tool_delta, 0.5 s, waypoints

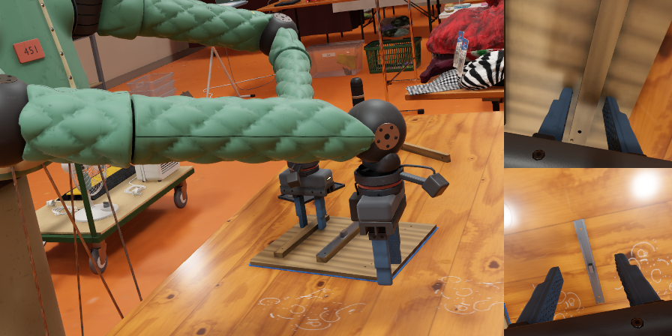R 130 485 1019, 0 100 0, -36 0 -93, 60. L 41 612 1560, 1 100 2, -84 0 54, 36. Camera 635, -4 29 96, 99 15 0

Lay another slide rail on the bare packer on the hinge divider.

R500500500 L499499473500500500524
